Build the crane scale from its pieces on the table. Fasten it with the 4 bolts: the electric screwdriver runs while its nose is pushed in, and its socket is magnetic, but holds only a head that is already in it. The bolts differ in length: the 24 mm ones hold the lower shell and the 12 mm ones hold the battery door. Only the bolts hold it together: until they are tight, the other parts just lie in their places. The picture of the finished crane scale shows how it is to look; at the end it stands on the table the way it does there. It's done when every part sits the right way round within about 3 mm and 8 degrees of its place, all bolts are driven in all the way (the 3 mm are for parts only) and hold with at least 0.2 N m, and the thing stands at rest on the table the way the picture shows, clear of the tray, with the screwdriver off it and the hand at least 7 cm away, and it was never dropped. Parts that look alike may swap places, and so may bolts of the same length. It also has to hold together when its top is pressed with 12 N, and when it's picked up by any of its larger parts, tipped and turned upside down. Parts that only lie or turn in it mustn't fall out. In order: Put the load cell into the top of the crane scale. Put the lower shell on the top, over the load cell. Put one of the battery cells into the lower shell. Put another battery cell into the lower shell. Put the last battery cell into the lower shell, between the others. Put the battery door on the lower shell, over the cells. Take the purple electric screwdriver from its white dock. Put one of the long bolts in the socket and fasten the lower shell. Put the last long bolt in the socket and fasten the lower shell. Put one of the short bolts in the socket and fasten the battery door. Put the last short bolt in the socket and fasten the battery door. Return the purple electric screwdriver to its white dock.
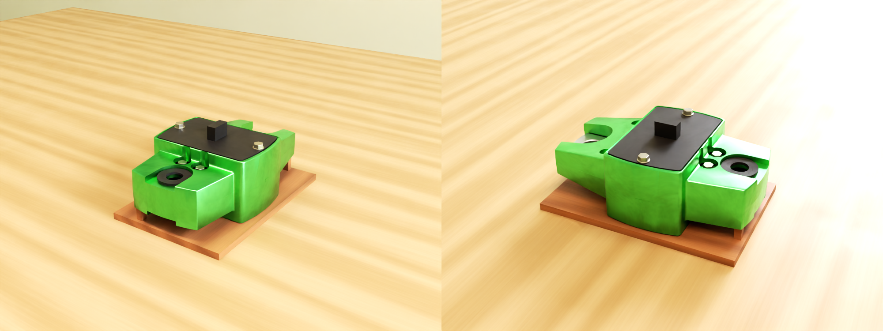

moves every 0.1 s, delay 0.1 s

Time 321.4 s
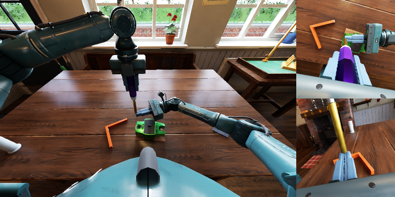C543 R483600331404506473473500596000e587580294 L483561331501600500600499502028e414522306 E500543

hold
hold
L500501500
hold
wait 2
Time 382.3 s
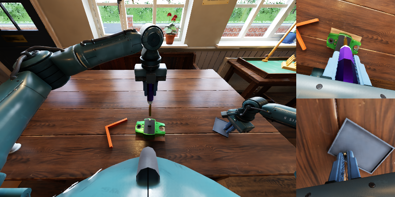C543 R611630324499600500486500599009e631547256 L501570334501600500600499502028e431530312 E500543

R494500504
R493500504
R493500504
R495500503
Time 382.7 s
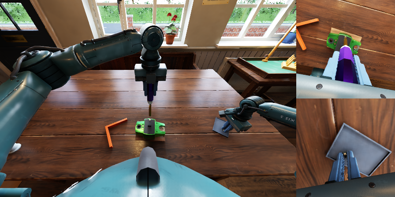C543 R609630326500600500486500599009e630548258 L501570334501600500600499502028e431530312 E500543

R497500502
R499500501500500500506
hold
hold
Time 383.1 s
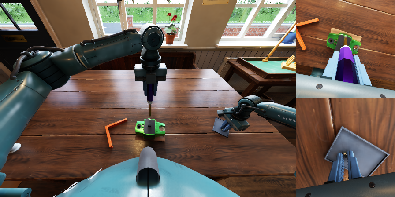C543 R608630326500600500486500599014e630548259 L501570334501600500600499502028e431530312 E500543

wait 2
R501500500
R502500500
R504499500
R504499501
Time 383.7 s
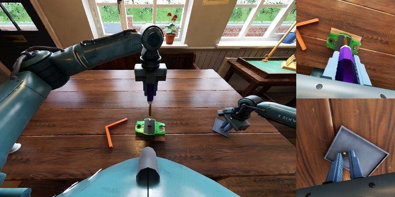C543 R609630326500600500486500599015e630548259 L501570334501600500600499502028e431530312 E500543

R503499501
hold
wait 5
R500500500500500500496
R501501499500503500500
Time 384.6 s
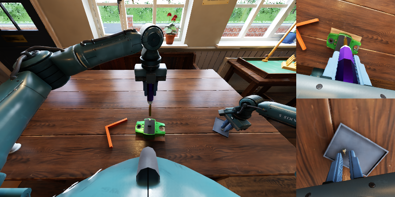C543 R609630327500600500486500599015e630548259 L501570334501600500600499502028e431530312 E500543

R501502499500507500500
R501503499500507500500
R500503500
R499504499
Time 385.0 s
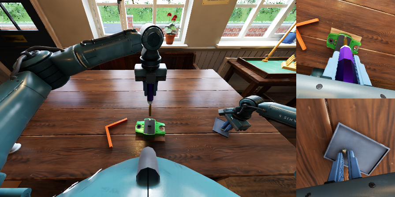C543 R610630326500600500493500600011e630549259 L501570334501600500600499502028e431530312 E500543

R499504499
hold
R500500500500500500503
R500500500500500500503
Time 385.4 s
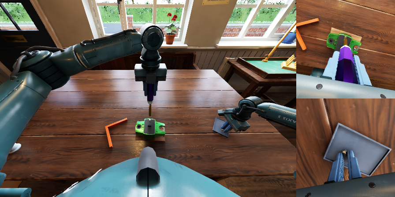C543 R610631326500600500493500600011e630549259 L501570334501600500600499502028e431530313 E500543

R500500500500500500495
hold
hold
hold
